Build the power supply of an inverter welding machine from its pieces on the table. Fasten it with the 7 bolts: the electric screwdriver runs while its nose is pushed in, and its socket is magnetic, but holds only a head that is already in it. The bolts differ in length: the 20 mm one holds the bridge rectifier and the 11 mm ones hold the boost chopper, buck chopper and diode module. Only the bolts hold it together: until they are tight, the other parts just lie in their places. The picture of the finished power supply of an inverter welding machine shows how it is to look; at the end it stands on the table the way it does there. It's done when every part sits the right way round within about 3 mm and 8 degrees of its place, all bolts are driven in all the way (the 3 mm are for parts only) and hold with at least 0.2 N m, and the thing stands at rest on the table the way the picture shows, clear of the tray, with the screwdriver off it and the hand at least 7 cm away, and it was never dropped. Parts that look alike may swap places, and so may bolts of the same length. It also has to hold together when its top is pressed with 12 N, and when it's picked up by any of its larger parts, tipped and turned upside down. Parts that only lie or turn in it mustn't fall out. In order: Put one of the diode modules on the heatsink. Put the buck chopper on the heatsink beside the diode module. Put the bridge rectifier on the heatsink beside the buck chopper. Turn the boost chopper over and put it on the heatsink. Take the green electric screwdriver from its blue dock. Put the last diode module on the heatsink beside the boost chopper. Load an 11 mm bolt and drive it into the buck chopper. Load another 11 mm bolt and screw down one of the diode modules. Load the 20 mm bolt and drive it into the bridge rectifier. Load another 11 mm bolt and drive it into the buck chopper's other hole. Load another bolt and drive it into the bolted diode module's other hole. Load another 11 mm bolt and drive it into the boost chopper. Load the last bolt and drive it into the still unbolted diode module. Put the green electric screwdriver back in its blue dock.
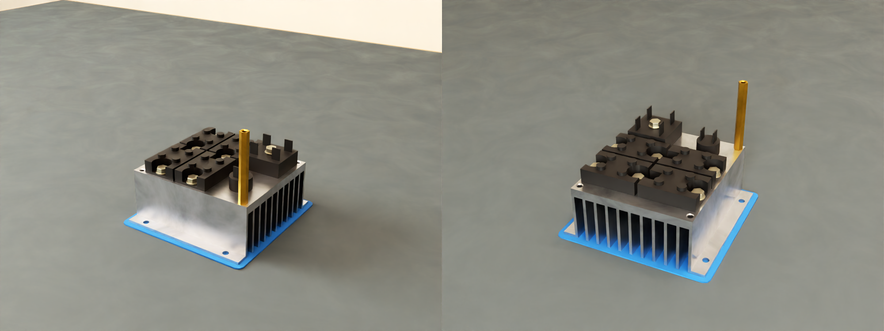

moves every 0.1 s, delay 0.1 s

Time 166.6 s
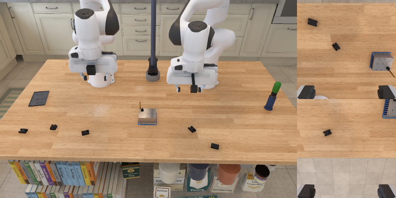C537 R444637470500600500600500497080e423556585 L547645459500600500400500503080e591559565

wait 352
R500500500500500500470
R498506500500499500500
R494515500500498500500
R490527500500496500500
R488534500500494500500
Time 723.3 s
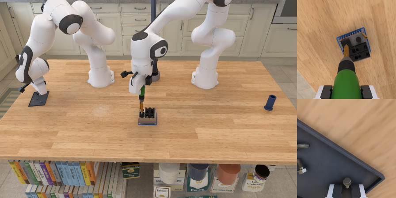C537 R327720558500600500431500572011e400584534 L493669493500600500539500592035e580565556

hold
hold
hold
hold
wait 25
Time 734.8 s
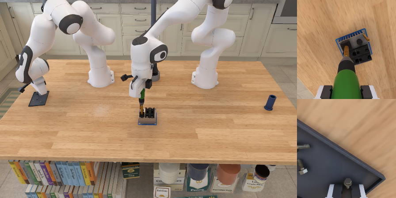C537 R327720558500600499431500572011e400584534 L493674493500600501539499592035e579566553

hold
hold
hold
hold
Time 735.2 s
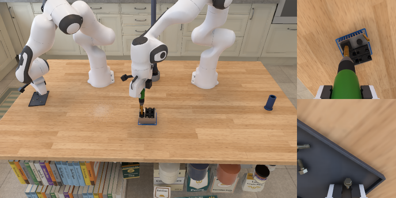C537 R327720558500600499431500572011e400584534 L493674493500600501539499592034e579566553

hold
hold
hold
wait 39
R500499500 L501501500
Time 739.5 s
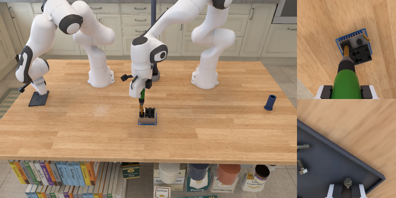C537 R327720558500600499431500572011e400584534 L493674493500600501539499592035e579566553

L501497500
L500490500
L497483499499499500500
L489474498500496499500
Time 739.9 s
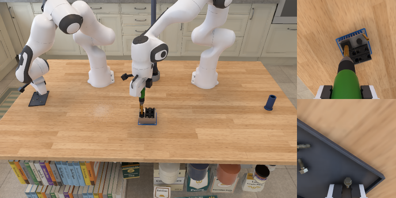C537 R327719558500600499431500572011e400584534 L493670493500600500539500592035e580565555

L480472497500493499500
L472470497500490500500
L466468498500488500500
L462467497500487500500
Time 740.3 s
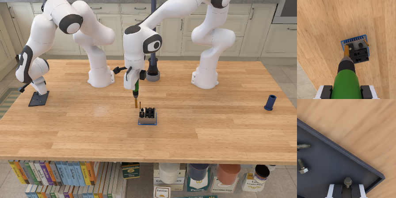C537 R327719558500600500431500572011e400584534 L484660492500600500528500596035e578566555

L461465496500487500500
L462466495500487500500
L462467496499487500500
L466474496499488500500
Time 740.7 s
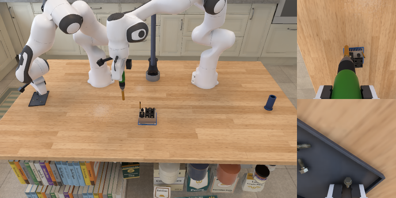C537 R327719558500600499431500572011e400584535 L468645491501600501508499600035e571570550

L472483498500491501500
L481493499500494501500
L489500500
L495503500500498500500
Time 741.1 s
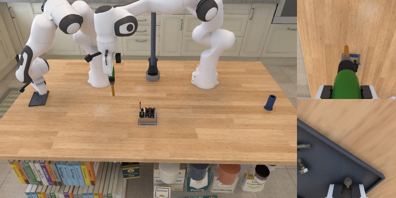C537 R327719558500600499431500572011e400584534 L457640490500600500495500600035e563577547

L499503500500499500500
hold
hold
hold
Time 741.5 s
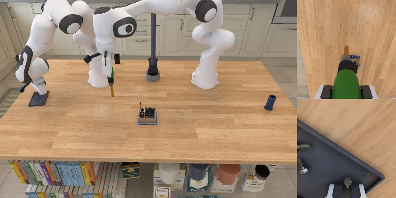C537 R327719558500600499431500572011e400584534 L457641490500600500495500600035e562577546

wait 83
R500500500500500500489
hold
hold
hold
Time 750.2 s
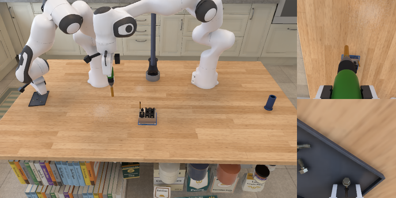C537 R327719558500600499431500572003e400584534 L457641490500600500495500600035e562577546

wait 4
R500499500
R501496499
R503492497500498499500
R506488491499494497500
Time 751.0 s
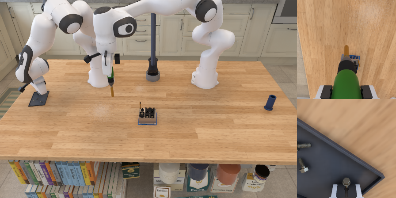C537 R327718558500600499431501572003e401582536 L457641490500600500495500600035e562577546

R511486484497490494500
R519486475495485491500
R526486468494481488500
R532486464492479488500
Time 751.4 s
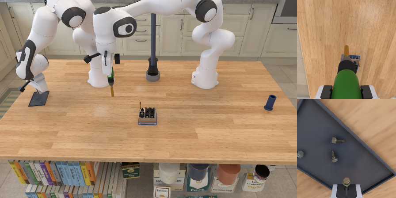C537 R332713551508600496421509561003e404577540 L457641490500600500495500600035e562577546

R536486464491479488500
R538487465490480488500e508484521
R539488465489481489500
R539488464488482490500
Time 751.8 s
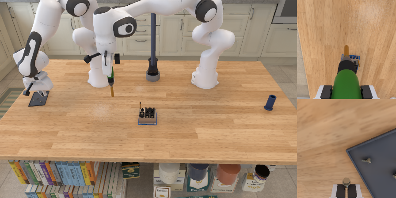C537 R348707534530595488410532528003e409568551 L457641490500600500495500600035e562577546

R539487463488482490500
R538487465488483490500
R537488467487484491500
R537490468486485492500
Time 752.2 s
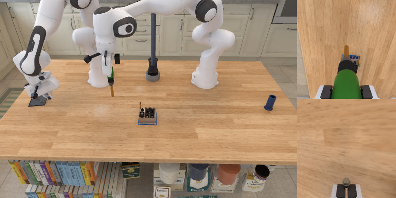C537 R364702519546587482411546498003e410564558 L457641490500600500495500600035e562577546

R538490468486486492500
R541489471486487492500
R542488473485487493500
R543488475485488493500
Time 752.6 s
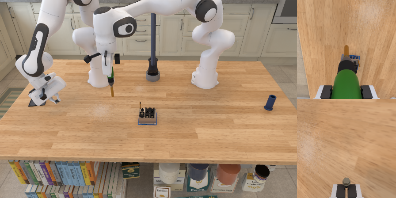C537 R381697506559577476420552469003e411563560 L457641490500600500495500600035e562577546

R545489477485488493500
R546490480484489493500
R547491482484489494500
R548490485483490494500
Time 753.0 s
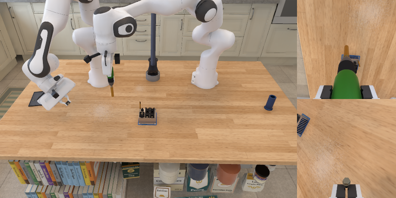C537 R400693497570565472433549444003e413562561 L457641490500600500495500600035e562577546

R550490488483490494500
R549491492482491493500
R549491495481491493500
R548490497480492494500
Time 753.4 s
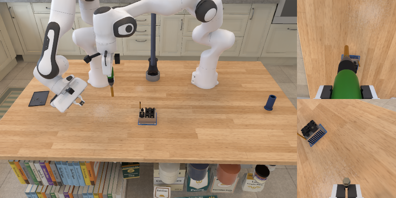C537 R418689492579553469445538426003e416562562 L457641490500600500495500600035e562577546

R549489498480492494500
R547489500479492494500
R545490502479493494500
R542493502482495495500
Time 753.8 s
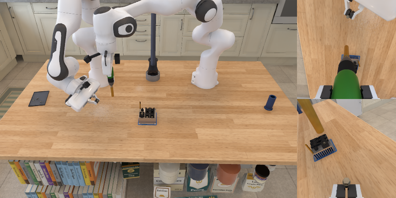C537 R441684491587534465459514410003e419561562 L457641490500600500495500600035e562577546

R537496500487497496500
R528499497493499497500
R518501496497500498500
R508502497
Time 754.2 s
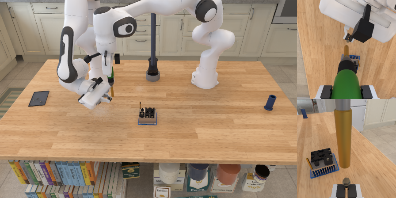C537 R456682490590524464463500407003e423562560 L457641490500600500495500600035e562577546

R502501499
hold
hold
hold
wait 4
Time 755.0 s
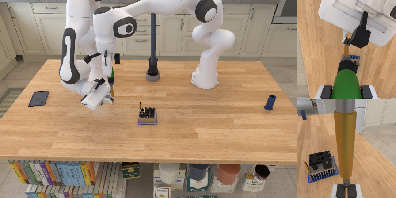C537 R457682490590523464463500407003e423563560 L457641490500600500495500600035e562577546

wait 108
L500501500
L500502500500499500500
L500504500
L500505500500499500500
L500505500500499500500
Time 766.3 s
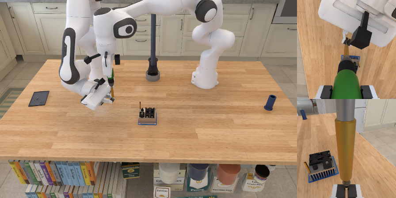C537 R457682490590523464463500407003e423563560 L457642490500600500493500600035e562578546

L500505501
L500503501500501500500
L500501500500504500500
L500501499500509500500
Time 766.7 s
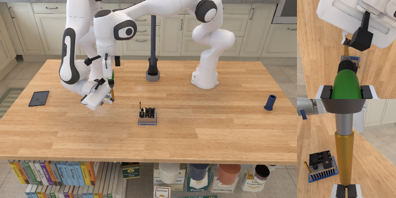C537 R457682490590523464463500407003e423563559 L457644490500600500494500600035e562578546

L500502499500513500500
L500502499500514500500
L500501499500514500500
L500501500500514500500
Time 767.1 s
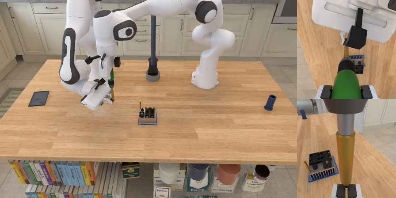C537 R457683490590523464463500407003e423563559 L457644490500600500513500599035e562578545

L500501500500512500500
L500500500
L500501500500498500500
L500501500500494500500
